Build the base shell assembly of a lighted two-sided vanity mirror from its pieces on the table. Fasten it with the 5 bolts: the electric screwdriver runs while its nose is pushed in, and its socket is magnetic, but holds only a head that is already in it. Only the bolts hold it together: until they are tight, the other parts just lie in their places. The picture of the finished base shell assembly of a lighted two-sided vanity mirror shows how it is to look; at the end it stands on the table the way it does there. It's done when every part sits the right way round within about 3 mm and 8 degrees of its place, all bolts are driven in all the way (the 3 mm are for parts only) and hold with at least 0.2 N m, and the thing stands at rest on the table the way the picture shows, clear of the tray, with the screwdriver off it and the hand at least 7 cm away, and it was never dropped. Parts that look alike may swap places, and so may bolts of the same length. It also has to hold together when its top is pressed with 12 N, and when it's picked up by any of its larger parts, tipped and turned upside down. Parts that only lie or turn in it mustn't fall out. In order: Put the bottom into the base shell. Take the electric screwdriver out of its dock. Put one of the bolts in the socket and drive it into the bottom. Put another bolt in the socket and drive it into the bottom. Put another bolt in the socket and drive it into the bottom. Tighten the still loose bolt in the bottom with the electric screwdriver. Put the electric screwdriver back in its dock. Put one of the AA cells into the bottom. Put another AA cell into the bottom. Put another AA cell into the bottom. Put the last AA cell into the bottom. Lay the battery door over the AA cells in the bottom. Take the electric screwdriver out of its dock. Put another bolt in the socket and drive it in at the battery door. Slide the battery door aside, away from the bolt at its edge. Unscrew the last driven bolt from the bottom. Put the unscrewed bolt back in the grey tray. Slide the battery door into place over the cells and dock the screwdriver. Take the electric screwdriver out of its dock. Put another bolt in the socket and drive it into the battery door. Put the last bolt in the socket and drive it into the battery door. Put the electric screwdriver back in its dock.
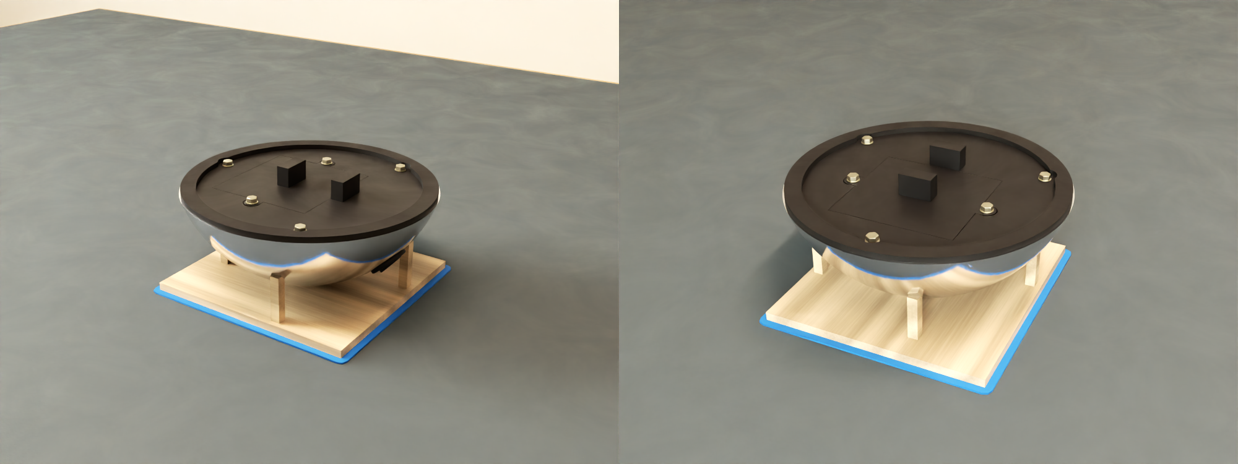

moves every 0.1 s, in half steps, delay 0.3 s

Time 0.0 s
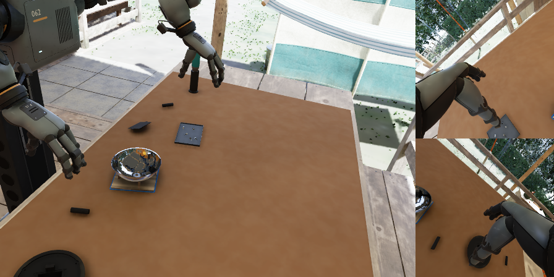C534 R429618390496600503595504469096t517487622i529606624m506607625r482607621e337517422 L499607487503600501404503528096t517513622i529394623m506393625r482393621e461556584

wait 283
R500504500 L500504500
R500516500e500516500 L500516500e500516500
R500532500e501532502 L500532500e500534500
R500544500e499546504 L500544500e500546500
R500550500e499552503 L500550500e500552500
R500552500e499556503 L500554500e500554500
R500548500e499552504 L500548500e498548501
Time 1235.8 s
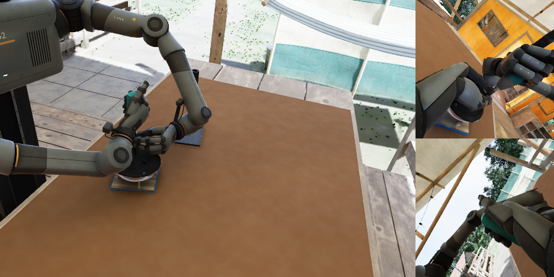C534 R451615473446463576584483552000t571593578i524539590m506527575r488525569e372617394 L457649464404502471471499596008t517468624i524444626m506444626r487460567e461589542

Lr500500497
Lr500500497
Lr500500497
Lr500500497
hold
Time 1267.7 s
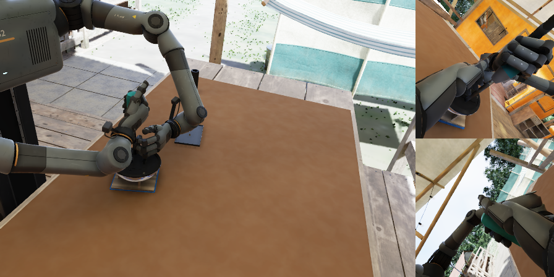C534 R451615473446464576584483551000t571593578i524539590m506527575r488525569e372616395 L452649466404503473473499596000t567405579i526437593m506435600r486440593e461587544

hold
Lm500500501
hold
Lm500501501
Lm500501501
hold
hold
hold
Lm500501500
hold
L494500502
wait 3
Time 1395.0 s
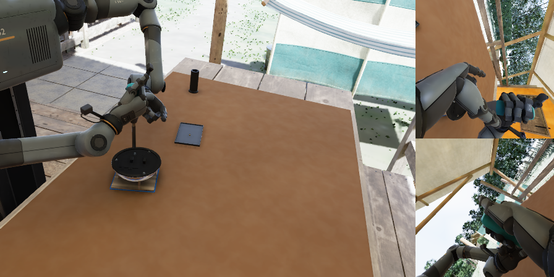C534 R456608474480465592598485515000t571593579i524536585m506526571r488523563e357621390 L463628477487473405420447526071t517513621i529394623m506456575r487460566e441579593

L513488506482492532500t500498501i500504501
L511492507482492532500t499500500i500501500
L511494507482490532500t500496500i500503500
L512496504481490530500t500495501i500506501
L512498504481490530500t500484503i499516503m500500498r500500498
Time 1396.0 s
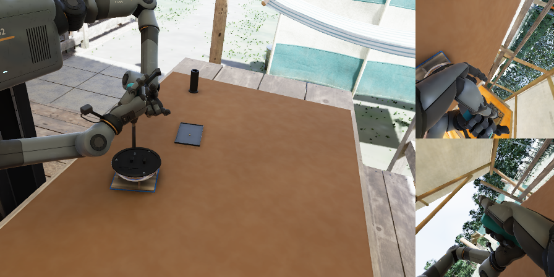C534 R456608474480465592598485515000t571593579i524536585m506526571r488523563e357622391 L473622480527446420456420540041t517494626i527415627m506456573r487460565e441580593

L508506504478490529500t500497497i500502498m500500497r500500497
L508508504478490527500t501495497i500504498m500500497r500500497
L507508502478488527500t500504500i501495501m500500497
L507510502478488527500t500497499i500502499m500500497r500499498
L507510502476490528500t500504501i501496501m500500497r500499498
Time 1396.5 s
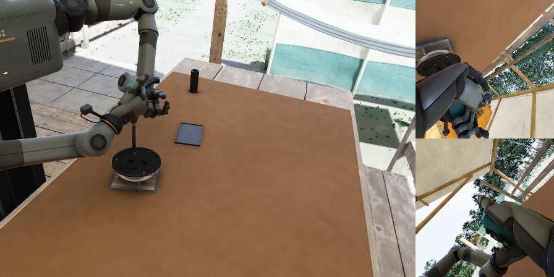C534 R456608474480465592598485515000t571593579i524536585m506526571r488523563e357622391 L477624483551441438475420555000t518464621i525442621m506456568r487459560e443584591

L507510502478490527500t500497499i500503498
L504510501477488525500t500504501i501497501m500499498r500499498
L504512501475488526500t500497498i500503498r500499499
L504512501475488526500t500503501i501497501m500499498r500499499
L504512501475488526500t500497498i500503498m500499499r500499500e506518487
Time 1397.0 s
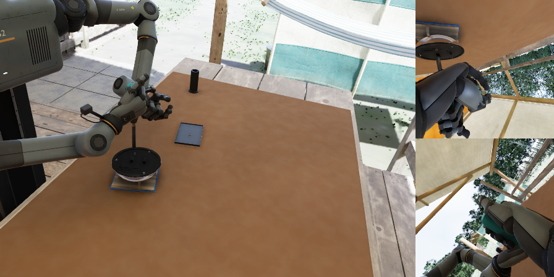C534 R456608474480465592598485515000t571593579i524536585m506526571r488523563e357623391 L480627484570444455487428568000t518465620i525441621m506456564r487459557e444589589

L503514501475488526500t500504501i501496501
L502514499475488524500t500497499i500503499
L502514499475488524500t500504501i501496501
L502514499475488524500t500497499i500503499
L502516499475488524500t500503501i501497501
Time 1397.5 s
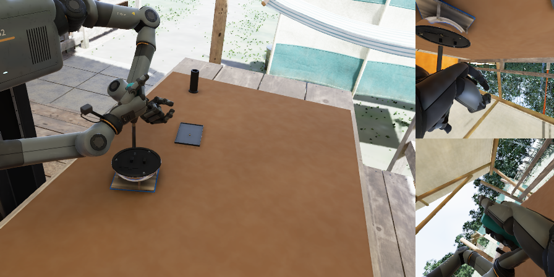C534 R456608474480465592598485515000t571593579i524536585m506526571r488523563e357622391 L482632485586455476494444583000t518464620i525441620m506454562r486457556e445595586

L501516497475488524500t500496499i500504499
L501516497472488523500t500503501i501497501
L499518498472486523500t500497499i500503499e501522485
L500520500474486522500t501496498i500503498m500500501
L499520498474488522500i500505498
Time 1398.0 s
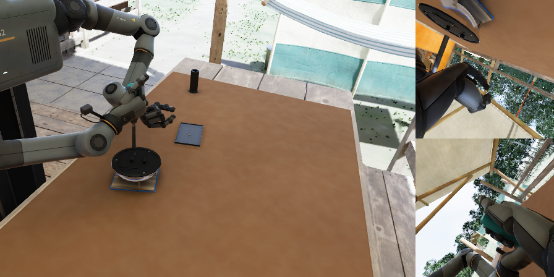C534 R456608474480465592598485515000t571593579i524536585m506526571r488523563e357622391 L483638485596472496494465593001t518465620i525440620m506454562r486457556e445602583

L498522501474488522500t500497499m500501501
L496522501474486522500t501492489i500510483
L496522499474486522500t502491477i500510477
L497522499473486520500t502492479i500506482
L497522499473486520500t499504494i500498498m500500501r500501502
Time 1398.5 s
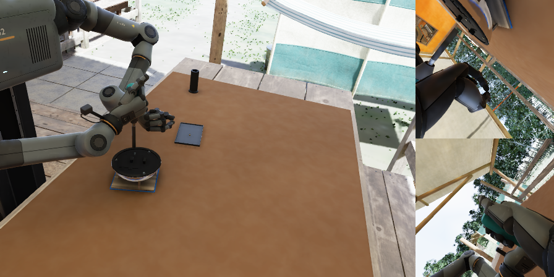C534 R456608474480465592598485515000t571593579i524536585m506526571r488523563e357622391 L482646485599496514486490599000t519460618i524445618m506455563r486457556e444610580

L497520499473486520500t499503503i500497505m500501511r500503511e495520491
L496520499471486521500t499505505i500494506m500501511
L497518499473484520500t499505504i500494504
L497520499474484522500t499504501
L497518499473484520500m500500501
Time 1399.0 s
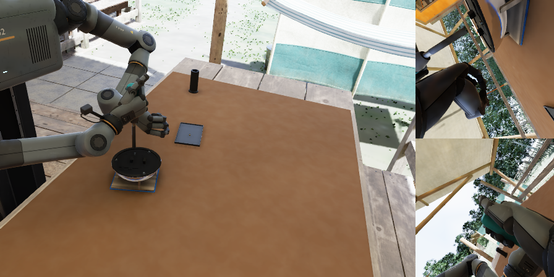C534 R456608474480465592598485515000t571593579i524536585m506526571r488523563e357622391 L481653485595518524474510596000t518461604i525446605m506456566r487459559e442616578

L497518499473484520500t500501500
L495518498473484520500e492516494
L497516499473484518500
L497516499473484518500
L497514499473484520500
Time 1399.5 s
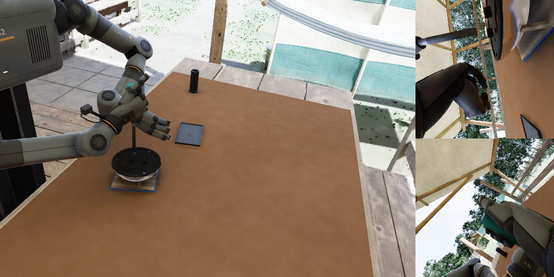C534 R456608474480465592598485515000t571593579i524536585m506526571r488523563e357622391 L479659484584546530455528584001t517466608i525441609m506456575r487460567e439623576

L499512498473484520500
L499512496473484520500
L497512499474482518500
L499508498476484517500
L499504498480486516500e495508498
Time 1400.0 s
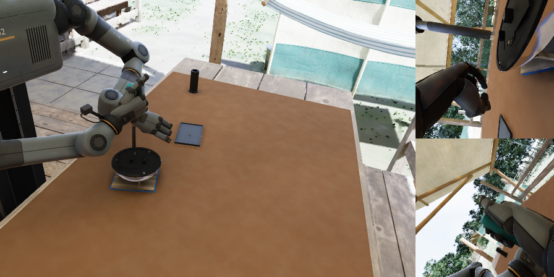C534 R456608474480465592598485515000t571593579i524536585m506526571r488523563e357622391 L478664483571565527438538569001t517466608i525441609m506456575r487460567e436627575

L499502498481488513500
L500502500485488512500
L500502500488490508500
L500500500490494508500
L501498502493496505500
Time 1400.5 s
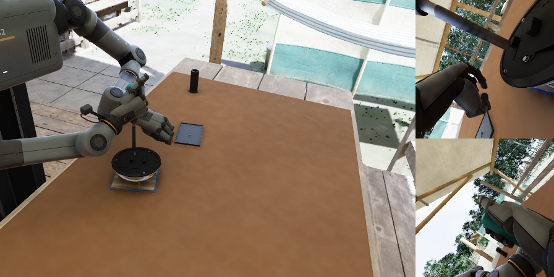C534 R456608474480465592598485515000t571593579i524536585m506526571r488523563e357622391 L477666481556580521424540551001t517466608i525441609m506456575r487460567e433630575

hold
hold
hold
hold
hold
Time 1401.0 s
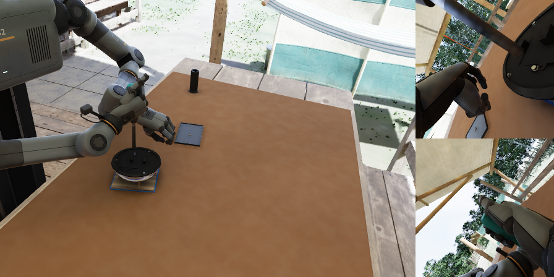C534 R456608474480465592598485515000t571593579i524536585m506526571r488523563e357622391 L477666481550585517419539543001t517466608i525441609m506456575r487460567e432632575

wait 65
R499494498497502499500 L500498500500502500500
R497482492497506499500 L499494498503508501500
R493470481498512501500 L497490497504514505500
R488468462500518500500 L496486495505520507500
R484472442499522498500 L497484492506524506500
R479476425499526498500 L499482490507528508500
R477482413500528500500 L497482486508532510500
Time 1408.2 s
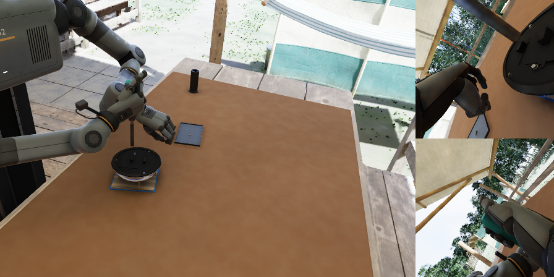C534 R455604470486465593598485509000t571593579i524536585m506526571r488523563e354622390 L477665480549586515421536550001t517466608i525441609m506456575r487460567e432630576

R477488406500530500500 L495484485508536512500e522458520
R477492406500530500500 L493486486508536510500t500501500
R478494408500528500500 L492488484506536511500
R477496413500526500500 L492488484506536511500
R479500425499524498500 L490490484506536511500
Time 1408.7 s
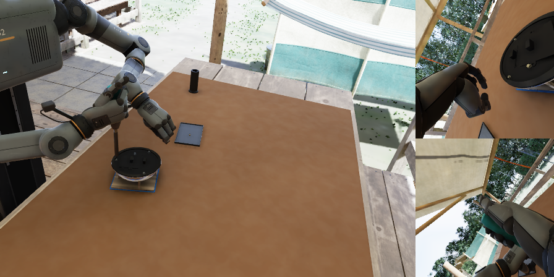C534 R451599447510466593597485483000t571593579i524536585m506526571r488523563e335623387 L476661478545589508437525573001t517466608i525441609m506456575r487460567e437622581

R483502434499524498500 L490492484506536511500
R486500448500520500500 L490492484506536511500
R488500462502516499500 L490492484505536509500
R493500475500514500500 L488494485505536509500
R495500487500510500500 L488494485505536509500
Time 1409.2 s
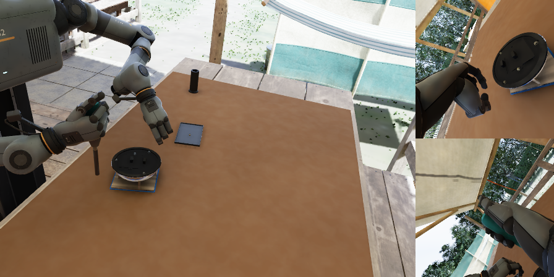C534 R446599425532466588591484461000t571593579i524536585m506526571r488523563e318624389 L473658474538593500463515592002t517467608i525441609m506456575r487460567e441612584

L488494485505534509500
R500498500500502500500 L486496486505536509500
L485496486505536509500
L485498486505536509500
L485498486505536509500
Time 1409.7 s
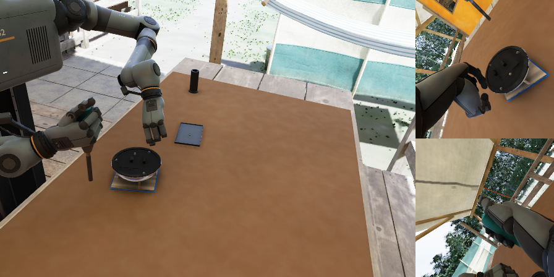C534 R445600420540465585587485453000t571593579i524536585m506526571r488523563e314627392 L470657470529595493495509600002t517467608i525441609m506456575r487460567e446602583

L483498487505538509500
L483498487505538509500
L483500487505538507500e516488469
L483500487505536507500
L481502490506536506500
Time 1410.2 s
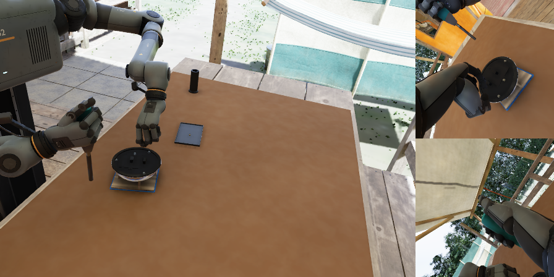C534 R445600420540465585587485453000t571593579i524536585m506526571r488523563e314627393 L466656466519598490529505596002t517467608i525441609m506456575r487460567e451595577

L481502490506538506500
L482502492505538507500
L482504492504536505500
L482504492506536504500
L482504492506536504500
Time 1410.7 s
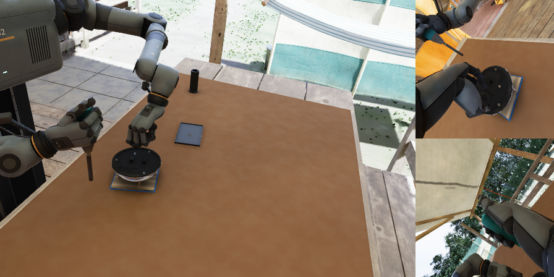C534 R445600420540465585587485453000t571593579i524536585m506526571r488523563e314627393 L462656463509599489560503580002t517467608i525441609m506456575r487460567e455594568

L483506493506536504500
L483510495506536504500
L483508495505536502500
L486508497505532502500
L489510498505528502500
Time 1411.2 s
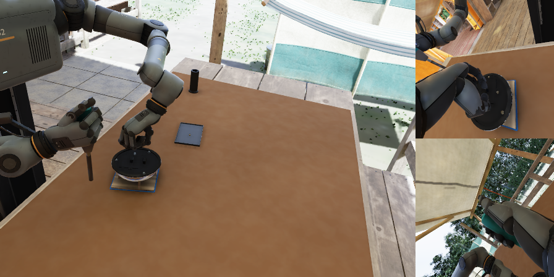C534 R445600420540465585587485453000t571593579i524536585m506526571r488523563e314627393 L458658461501600492586503552002t517467608i525441609m506456575r487460567e457598555

L493510498504524501500e503498467
L495508498504518501500
L496506499504514501500
L497504499502512499500
hold
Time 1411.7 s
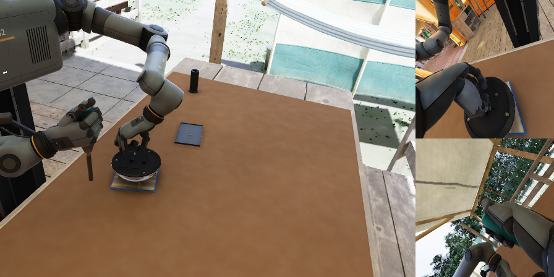C534 R445600420540465585587485453000t571593579i524536585m506526571r488523563e314627393 L456661460498600497596503529002t517467608i525441609m506456575r487460567e458599546

hold
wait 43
L501500502
L501504508
L503510514
L503512516
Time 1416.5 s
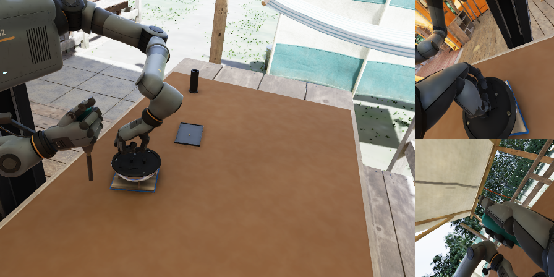C534 R445600420540465585587485453000t571593579i524536585m506526571r488523563e314627393 L456662460498600498597503524002t517467608i525441609m506456575r487460567e458599544

L503510516
L501508510
L502506506
L501506504
L501506504
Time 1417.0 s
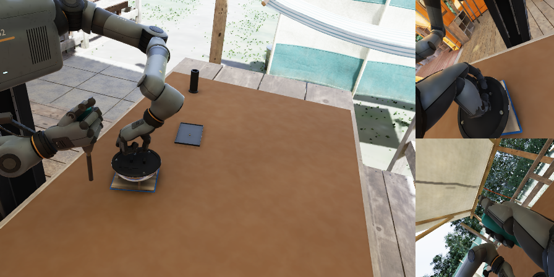C534 R445600420540465585587485453000t571593579i524536585m506526571r488523563e314627393 L456664463498600498597503524002t517467608i525441609m506456575r487460567e458600546

hold
hold
hold
hold
hold
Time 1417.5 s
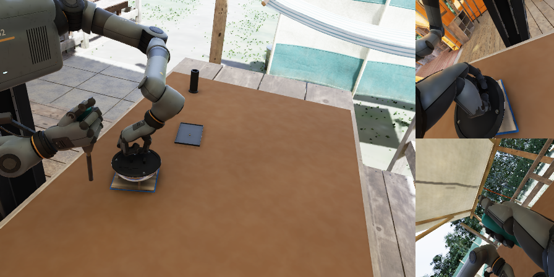C534 R445600420540465585587485453000t571593579i524536585m506526571r488523563e314627393 L457665464498600498597503524002t517467608i525441609m506456575r487460567e458601547

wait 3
L499502503501500502500
L499504503
L500504500
L500502500
hold
L498500501
Li500499500
hold
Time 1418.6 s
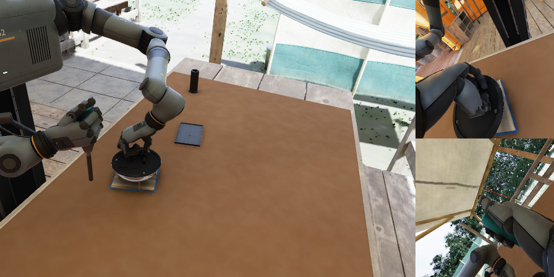C534 R445600420540465585587485453000t571593579i524536585m506526571r488523563e314627393 L457666464497600498597503524002t517467608i525441609m506456575r487460567e458601547

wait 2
Lt500497500i500503500
Lt500495500i499505500
Lt500495500
Lt500496500i499505500
Lt500501500i499505500
Lt500500499i500500499
Lt501497498i500501498m500500499r500500499
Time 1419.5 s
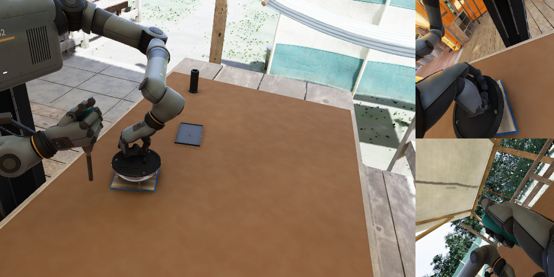C534 R445600420540465585587485453000t571593579i524536585m506526571r488523563e314627393 L457666464497600498597503524000t517463608i525445609m506456575r487460567e458601547

Lt501494497i500504497m500500497r500500497
Lt501492496i499507496
Lm500500497r500500497
Lm500500497r500500497
Lm500500497r500500497
Lm500500497r500500497
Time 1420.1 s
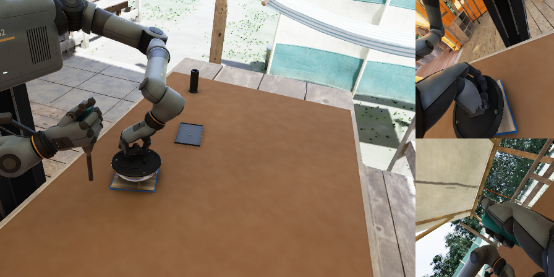C534 R445600420540465585587485453000t571593579i524536585m506526571r488523563e314627393 L457666464497600498597503524000t517463607i525446608m506456572r487460564e458601547

Lm500500497r500500497
Lm500500497
Lm500500497r500499498
Lm500500497r500499498
Lm500499498
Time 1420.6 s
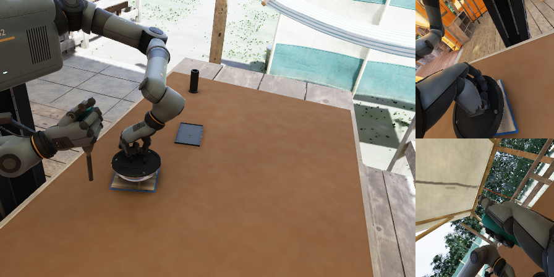C534 R445600420540465585587485453000t571593579i524536585m506526571r488523563e314627393 L457666464497600498597503524000t517463607i525446608m506456567r487460559e458601547

Lr500499499
Lm500499499
Lr500498499
hold
hold
hold
hold
Lt502492497
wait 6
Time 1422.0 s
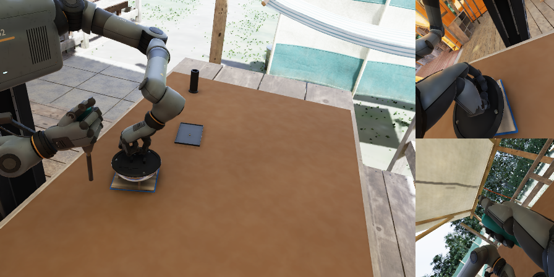C534 R445600420540465585587485453000t571593579i524536585m506526571r488523563e314627393 L457666464497600498597503524000t517463608i525446608m506455563r486457556e458601547

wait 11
L500500500500492500500t502490495i499510494
L500500500500478500500
L500500500500468500500t502489494
L500500500500466500500t503489494
L501500502500466500500
L500500500500466500500e499490532
L500500500500466500500
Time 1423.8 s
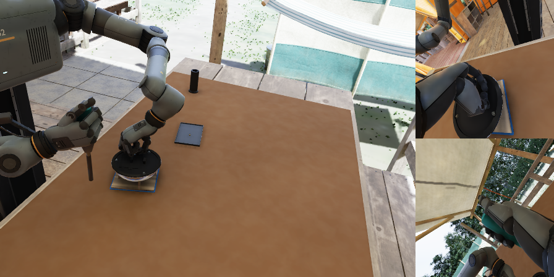C534 R445600420540465585587485453000t571593579i524536585m506526571r488523563e314627393 L457666464497600498591503540000t516463608i525447609m506455563r486457556e457601550

L501500502500466500500
L501500502498466501500
L501500502498466501500
L499500503500466500500
L499500503500466500500
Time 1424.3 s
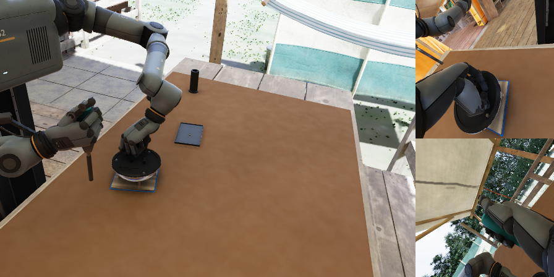C534 R445600420540465585587485453000t571593579i524536585m506526571r488523563e314628393 L456666464498600497574503567000t516463608i524447609m506455563r486457556e457600558

L499500503500472500500
hold
Lt503491495i499509494
Li499509495
hold
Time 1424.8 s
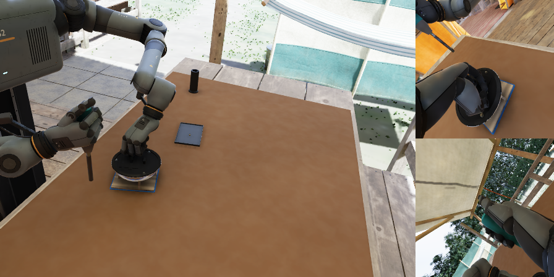C534 R445600420540465585587485453000t571593579i524536585m506526571r488523563e314628393 L456666464499600497552504585000t516460607i524448608m506455563r486457556e455599565

hold
Lt503492497
hold
hold
Lt503492496
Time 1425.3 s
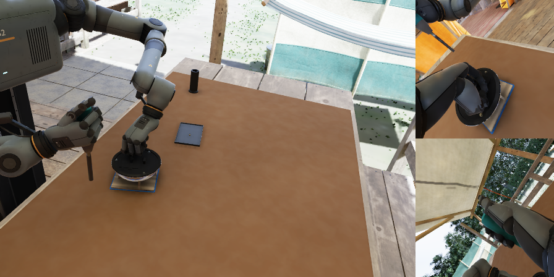C534 R445600420540465585587485453000t571593579i524536585m506526571r488523563e314628393 L455666464499600497552504585000t516458606i524450607m506455563r486457556e455599566

hold
hold
Li499508495
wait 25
L500498500t503493497i500507496m500500501r500501501
L500492500t502497499i500503498m500501505r500501505
L500486500t501506501i500494501m500502508r500503507
L498484501t501508501i501492501m500500506r500501506
L498484501499496498500m500500506r500501505
L500484500500488500500m500500505r500501504
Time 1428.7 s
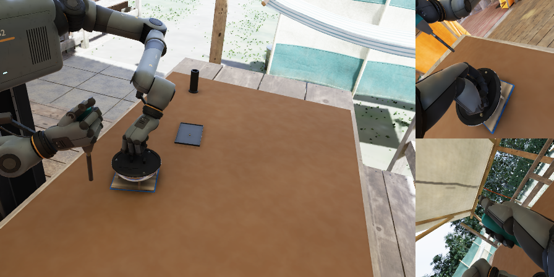C534 R445600420540465585587485453000t571593579i524536585m506526571r488523563e314628393 L455665464499600497552503585000t516458606i524450608m506455565r487458558e455598566

L503482497500482500500r500501503
L504482492500476500500
L505484490500470500500i500499500e499484509
L507486489500466500500
L508486487499464498500t500504500i500495500
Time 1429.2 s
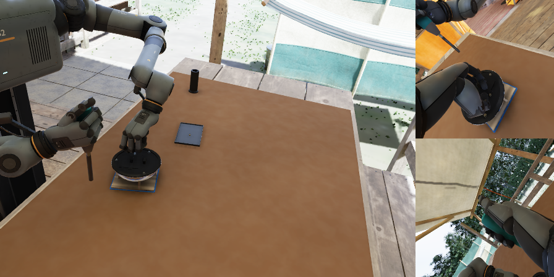C534 R445600420540465585587485453000t571593579i524536585m506526571r488523563e314628393 L456661464500600497543503590000t517466607i525442609m506457575r487460566e455596568

L508490487500464500500t500501500i500498500
L508490487500464500500t500505500i500495500
L508492487499462498500t500505501
L507494485499462498500t500506501i500495500
L507496485500464500500t500506501i500494500
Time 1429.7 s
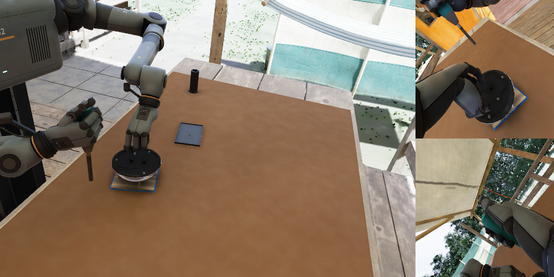C534 R445600420540465585587485453000t571593579i524536585m506526571r488523563e314627393 L457657460500600497515503599004t517468607i525439609m506457575r487460567e454594569

L508500487500466500500t500504500
L507502489499468498500
L504502492499474498500
L502504495500478500500
L501506497500482500500
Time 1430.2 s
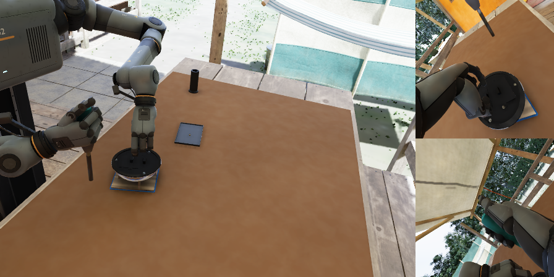C534 R445600420540465585587485453000t571593579i524536585m506526571r488523563e314627393 L459656456502600498481503598015t517476608i526432609m506457575r487460567e454599568

L501506497500488500500
L500504500500492500500
hold
hold
hold
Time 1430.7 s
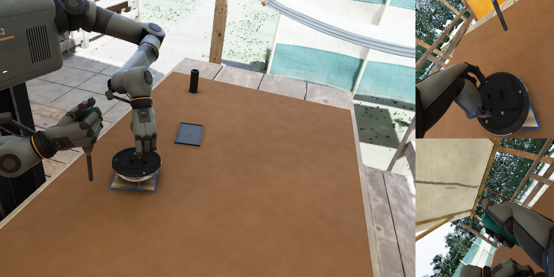C534 R445600420540465585587485453000t571593579i524536585m506526571r488523563e314627393 L459657453502600498462503592016t517476608i526431609m506457575r487460567e453604566

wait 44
L496502499
L482512498
L471520497499502498500
L476520498
L487518498
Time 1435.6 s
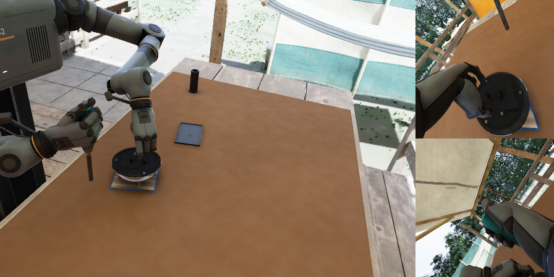C534 R445600420540465585587485453000t571593579i524536585m506526571r488523563e314627393 L459658454502600498461503592016t517476608i526431609m506457575r487460567e453604566

L493518498
L494514500
L496508501
L498502501
hold
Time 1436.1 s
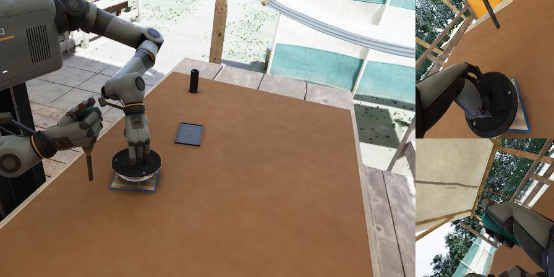C534 R445600420540465585587485453000t571593579i524536585m506526571r488523563e314627393 L454663453503600498462503592016t517476608i526431609m506457575r487460567e452608565

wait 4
L500500500
L501504502498498501500
L499506503
L501506502
L500504500e504494499
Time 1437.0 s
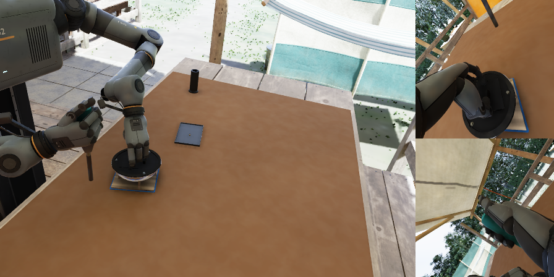C534 R445600420540465585587485453000t571593579i524536585m506526571r488523563e314627393 L454664453503600497461504592016t517476608i526431609m506457575r487460567e451609565

hold
hold
L498500501501500502500
hold
hold
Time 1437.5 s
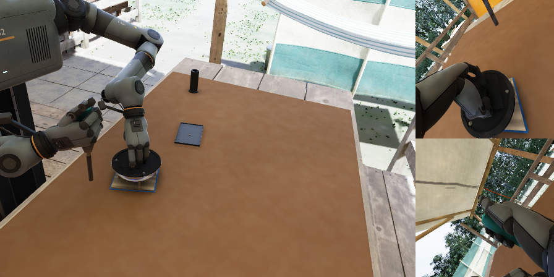C534 R445600420540465585587485453000t571593579i524536585m506526571r488523563e314627393 L454665453503600497461504592016t517476608i526431609m506457575r487460567e452609565

hold
Lt501495500i500504500
Li499505500
Lt500498500
Lt500502499i499505500
Li499505500
L500500500i499505500
